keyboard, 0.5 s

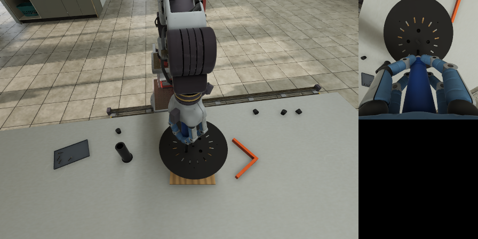R 10 400 262, -2 100 -1, 74 1 -68, 8, tips 18 -11 145, 18 12 145, -18 6 145, -18 -5 146. Base. Camera 672, -2 78 62, 100 3 0

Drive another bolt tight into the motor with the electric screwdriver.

> a1 r14 x8
